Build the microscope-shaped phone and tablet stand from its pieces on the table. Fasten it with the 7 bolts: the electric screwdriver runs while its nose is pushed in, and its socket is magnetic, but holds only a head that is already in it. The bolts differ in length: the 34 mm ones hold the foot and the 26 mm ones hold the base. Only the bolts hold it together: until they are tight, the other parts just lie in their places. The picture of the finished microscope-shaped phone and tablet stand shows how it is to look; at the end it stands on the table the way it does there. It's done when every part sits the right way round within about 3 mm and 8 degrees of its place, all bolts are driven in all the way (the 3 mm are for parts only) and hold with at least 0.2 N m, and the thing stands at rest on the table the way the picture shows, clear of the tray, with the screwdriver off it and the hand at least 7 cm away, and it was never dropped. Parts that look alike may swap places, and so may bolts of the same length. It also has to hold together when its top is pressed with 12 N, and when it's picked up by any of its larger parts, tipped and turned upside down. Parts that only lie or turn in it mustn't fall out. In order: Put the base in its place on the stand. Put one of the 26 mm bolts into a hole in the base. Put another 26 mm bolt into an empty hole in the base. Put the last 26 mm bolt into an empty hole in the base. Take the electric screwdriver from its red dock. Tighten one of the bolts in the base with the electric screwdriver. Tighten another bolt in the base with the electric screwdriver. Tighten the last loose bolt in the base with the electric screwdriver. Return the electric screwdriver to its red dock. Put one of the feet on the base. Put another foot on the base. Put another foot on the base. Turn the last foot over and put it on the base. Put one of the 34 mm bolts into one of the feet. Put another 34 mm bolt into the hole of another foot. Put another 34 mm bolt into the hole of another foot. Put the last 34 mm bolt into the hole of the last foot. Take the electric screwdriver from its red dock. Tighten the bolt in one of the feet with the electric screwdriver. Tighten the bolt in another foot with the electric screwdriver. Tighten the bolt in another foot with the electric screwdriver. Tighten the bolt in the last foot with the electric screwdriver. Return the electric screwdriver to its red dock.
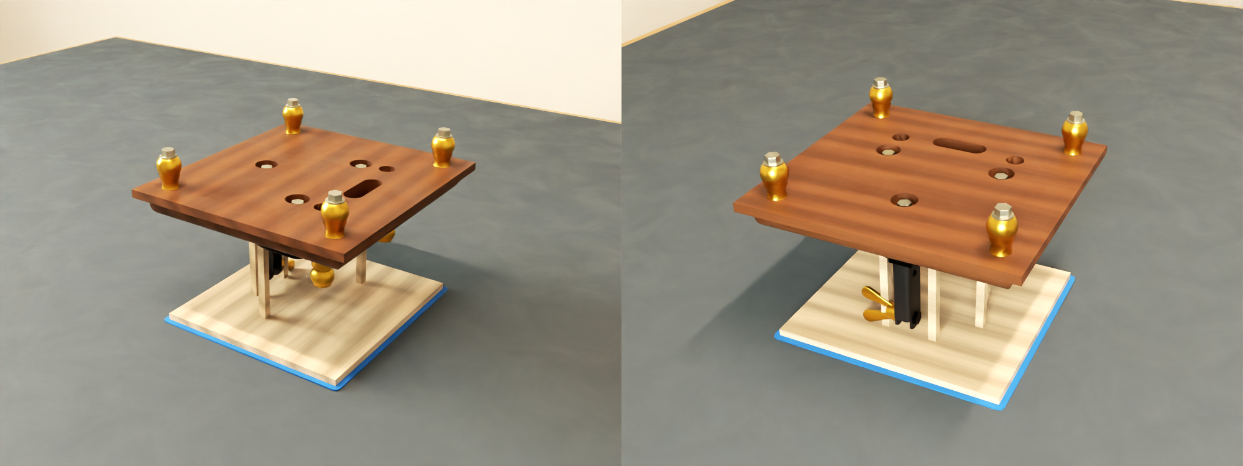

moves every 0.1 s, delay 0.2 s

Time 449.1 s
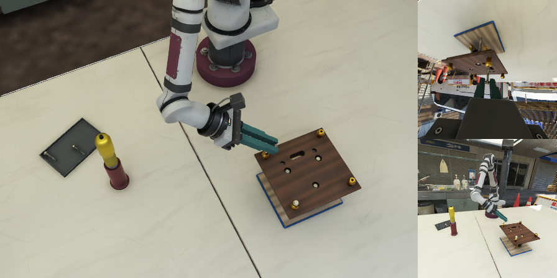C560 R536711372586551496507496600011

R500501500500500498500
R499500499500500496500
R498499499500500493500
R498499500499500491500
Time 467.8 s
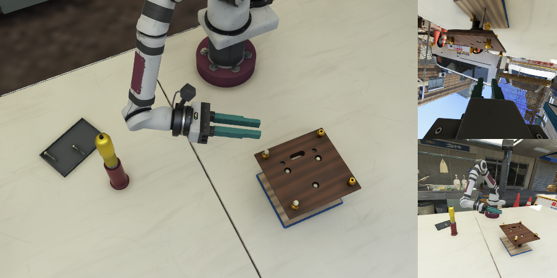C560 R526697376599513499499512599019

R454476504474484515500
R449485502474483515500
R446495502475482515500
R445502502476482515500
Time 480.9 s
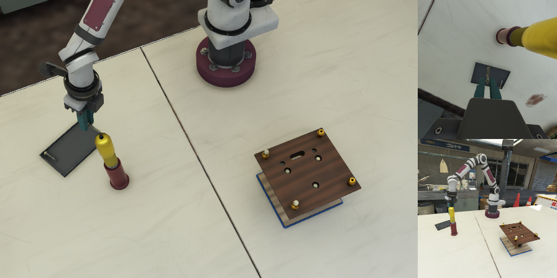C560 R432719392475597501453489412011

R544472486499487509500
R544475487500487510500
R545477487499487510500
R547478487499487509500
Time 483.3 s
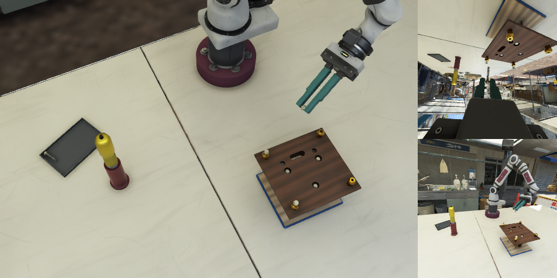C560 R552698389437546438568493427011

R515518490
R508516493
R503513496
R502510498
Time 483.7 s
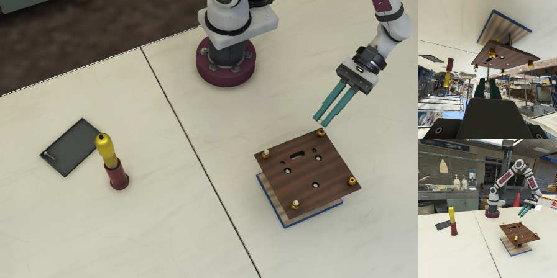C560 R561707385439545435571495429011

R502506499
R501502500
hold
hold
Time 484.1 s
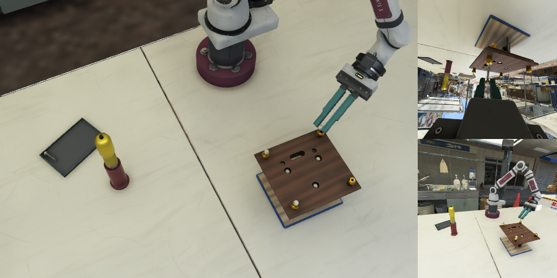C560 R561710384439545435571495430011

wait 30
R501501500
R501502500
R500503501
hold
R500502500
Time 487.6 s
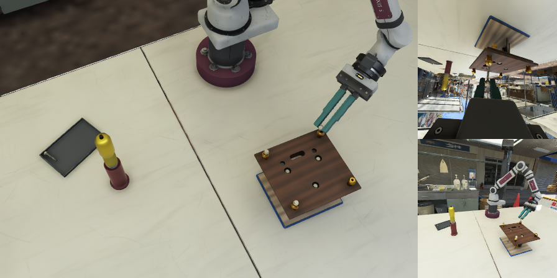C560 R562711385439545435571494430011

hold
R500501499
R500501500499500501500
R500501501498500502500
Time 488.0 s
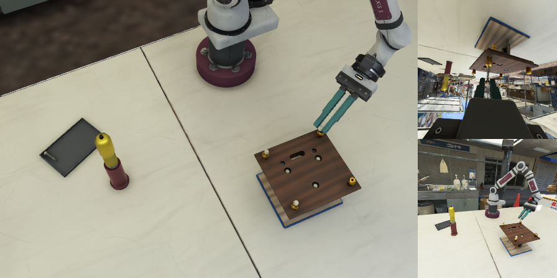C560 R562711385439545435571495430011

R501500502496500504500
R502499502494500505500
R502499501493500506500
R502499502492500508500
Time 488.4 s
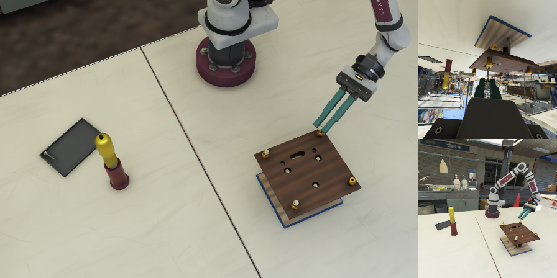C560 R562711385437540433571494430011

R502499502493500507500
hold
hold
hold
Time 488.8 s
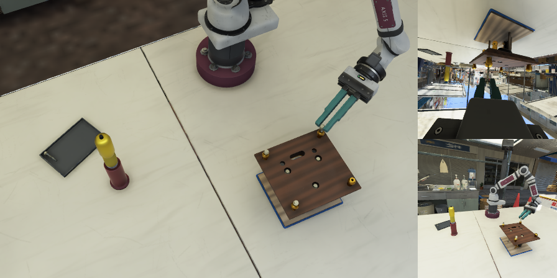C560 R563711385434527430572494431011

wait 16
R500500501498500502500
R501500502493500507500
R502501502490500510500
R502501502490500510500
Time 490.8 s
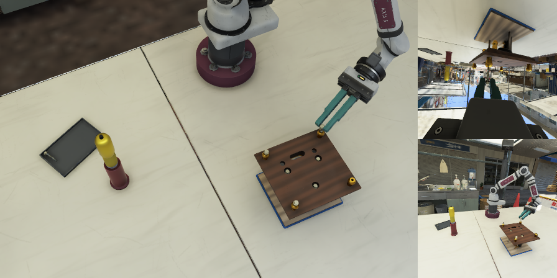C560 R562711386434526430572494431011

R502500502491500509500
R503501502492500508500
R503503502493500507500
R502505502
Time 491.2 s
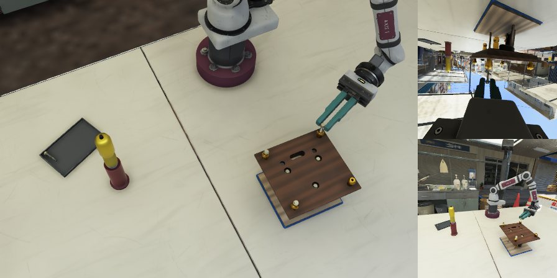C560 R563711386432507427572494431011

R501506501498500502500
R500505500499500501500
R500505500
R500505500
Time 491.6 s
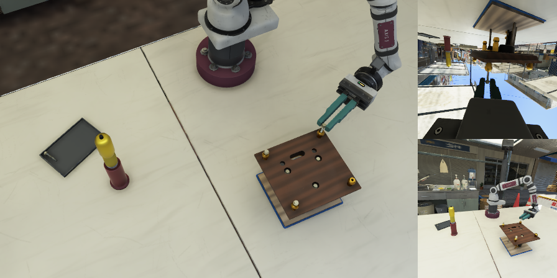C560 R564713387431498427573495431011

R500504500
R500503500
R500502500
R500502500
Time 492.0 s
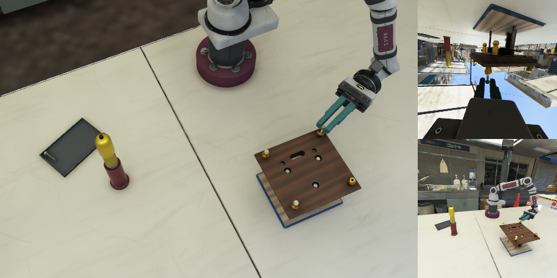C560 R564715387431497427573495432011

hold
R500501500
R500501500
R500502500
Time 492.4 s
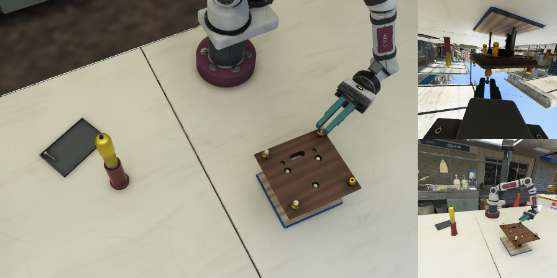C560 R564716387431497427573495432011

R500503500500500500514
R499503500500500500508
hold
hold
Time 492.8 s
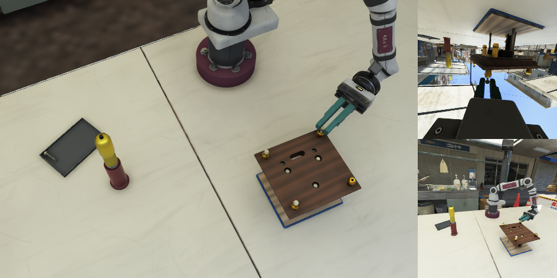C560 R564716387431497427573495432016

hold
hold
hold
hold
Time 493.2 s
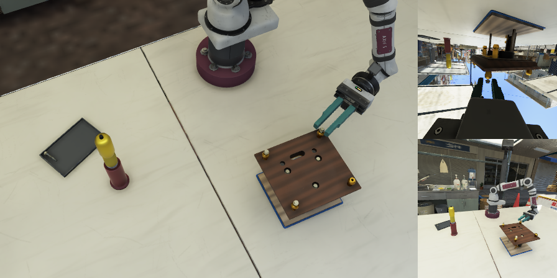C560 R564717387431497427573495432019

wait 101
R501499500
R503494502
R505488504
R500480509
R493473513500500499500
R484465515500502497500
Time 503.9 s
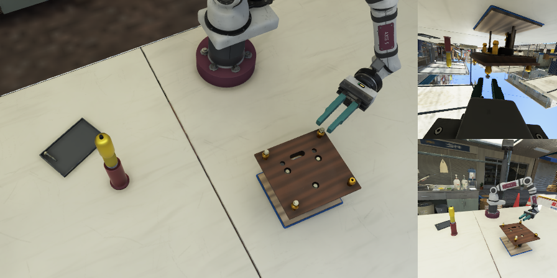C560 R565713388431497427573495432019

R476459514500504496500
R472456510500506493500
R470456507500507491500
R466457502499509489500
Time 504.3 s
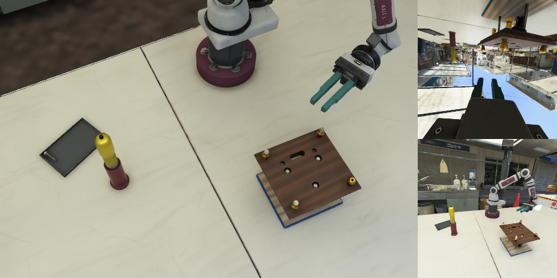C560 R558699394430501429571492430019

R461460498499510488500
R458463492500510488500
R457467488500509488500
R455473485499509488500
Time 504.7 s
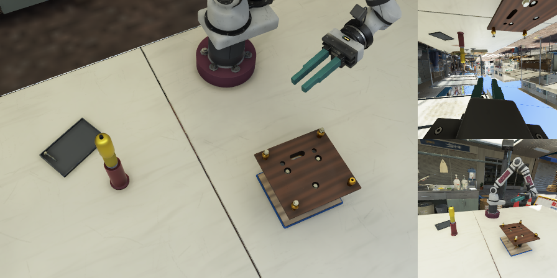C560 R544682394424514437560481422019

R453479484499510488500
R451485483499510488500
R450489483499509488500
R448493484500509488500
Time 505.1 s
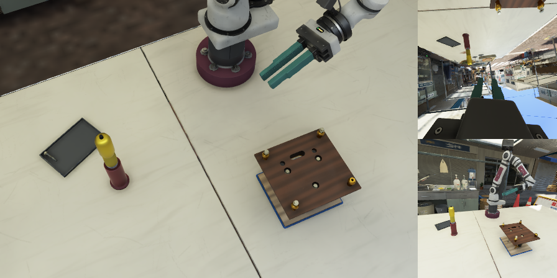C560 R526672388420529448545471415019

R447495486500508488500
R446497488500508487500
R446500490499509487500
R446505493499509488500
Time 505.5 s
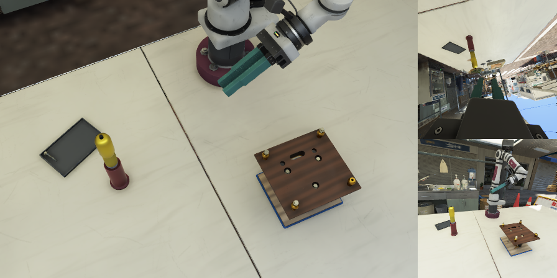C560 R504669381421544457529465411019

R446509495499508488500
R448512498500508488500
R450514499500509487500
R450516501500509488500
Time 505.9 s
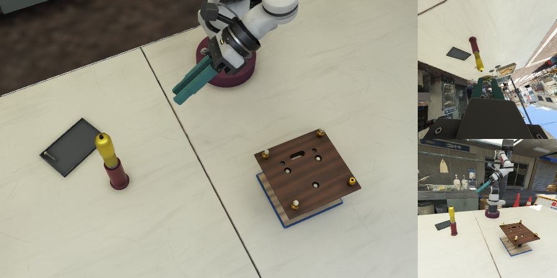C560 R482672378426559467510461408019

R449518502500509488500
R450520506500509488500
R451521510499509488500
R451523512499509488500
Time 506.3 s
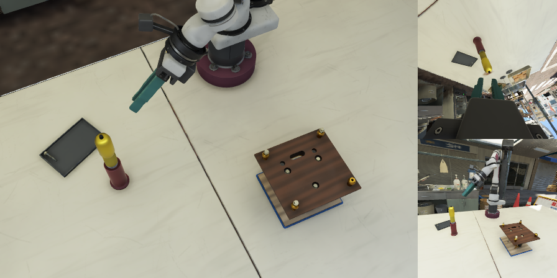C560 R462679378435572476491462408019

R451525513500509488500
R451528512500508488500
R452530512500508488500
R455530512501509488500
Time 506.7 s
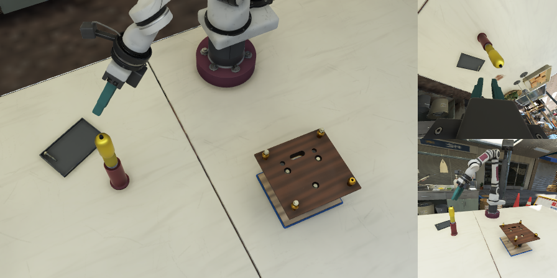C560 R443689383447583484473465410019

R457531512501509488500
R460534510500509488500
R461538508500509488500
R463541507500509488500
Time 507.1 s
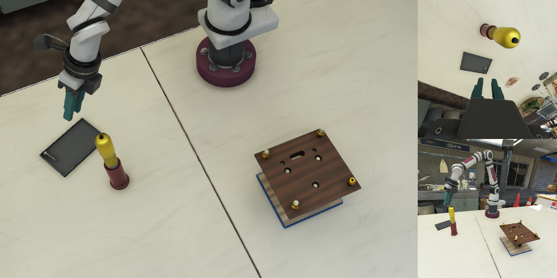C560 R425701387462592490457473414019

R464543507500509488500
R467544505500508489500
R469545502500507490500
R473545499500506493500
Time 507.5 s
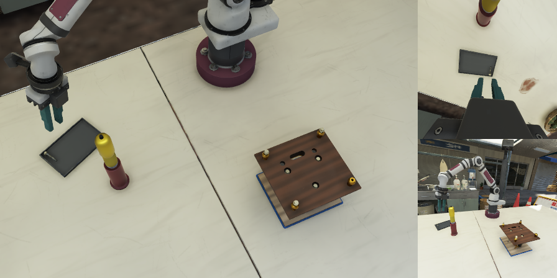C560 R411717390479598494442483420019

R477544497499505495500
R482539496499503497500
R487532496
R492525497
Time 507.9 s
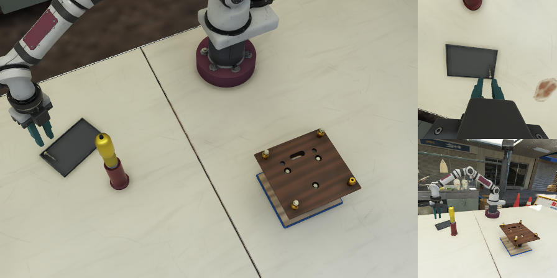C560 R401735389490599495435490425019

R495520498
R497512499
R499505499
hold
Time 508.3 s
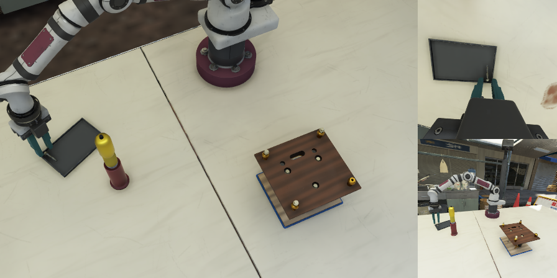C560 R398745388490599495435490425019

hold
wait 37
R500501500
R500504500
R500506500
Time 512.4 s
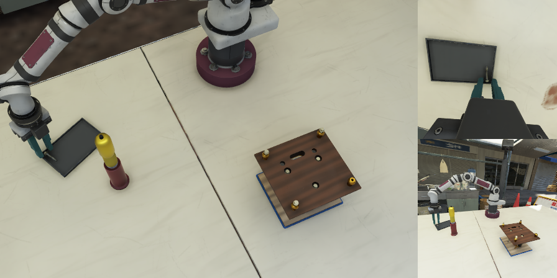C560 R398745388489599495435489425019

R499506500
R499504500
R499503500
hold
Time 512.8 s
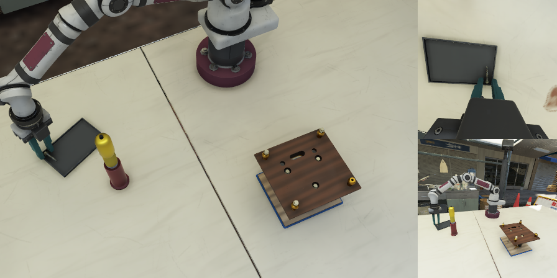C560 R398747388489599495435489425019

R500501500
R501501500500500500481
hold
hold
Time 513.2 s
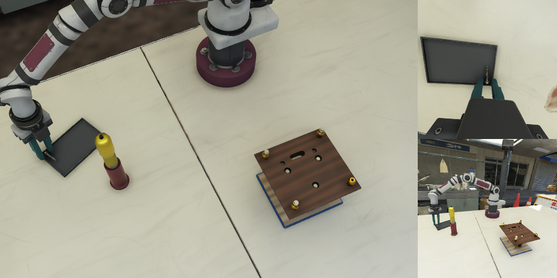C560 R398748388489599495435489425019

hold
hold
R500497500
R500492501
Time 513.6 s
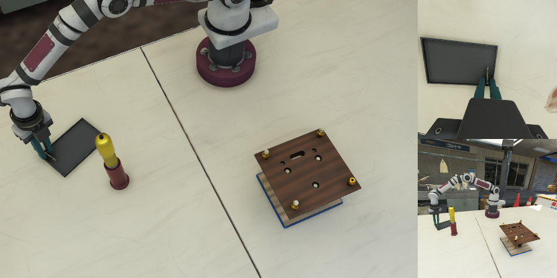C560 R398748388489599495435489425011

R500486501
R501481500
R501485500
R500493500
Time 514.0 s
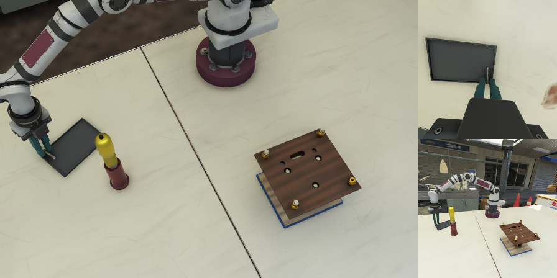C560 R398744388489599495435489425011

hold
R500500500
hold
hold
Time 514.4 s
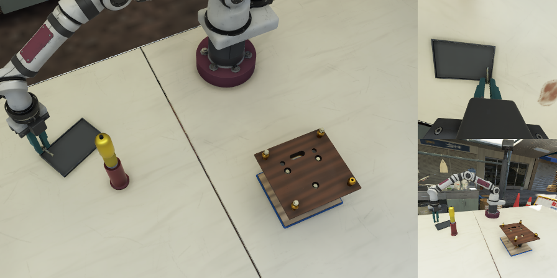C560 R398741388489599495435489425011

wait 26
R501496499
R502488497
R506478491501499500500
R512470482502498500500
R520468475503496500500
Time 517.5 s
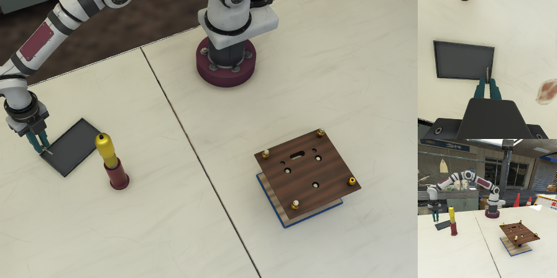C560 R399738387489599495435489425011

R526469470504494500500
R531472468506491500500
R535476466507489501500
R537479467507488502500
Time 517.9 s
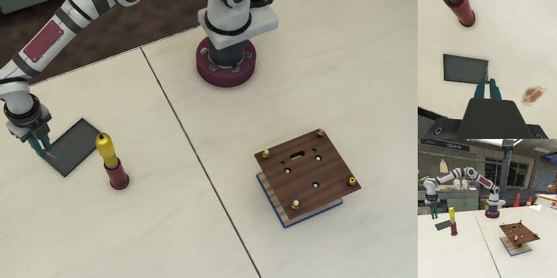C560 R407725377488599499440492420011

R538479469507488502500
R538479471507488503500
R539482471507489504500
R540484472506489505500
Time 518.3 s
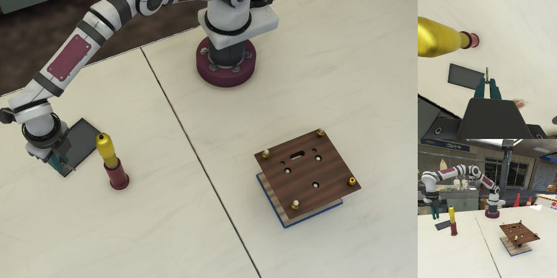C560 R422716364484599507455499411011

R543484472506488505500
R544484474505488505500
R544484475505488506500
R544485477504489507500
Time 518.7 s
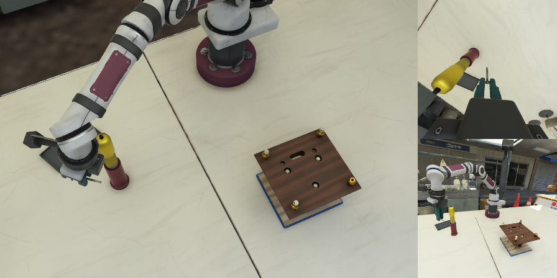C560 R439709353475596513470505405011

R544487479504489507500
R546488480503488507500
R548489482502488507500
R550489485501488508500
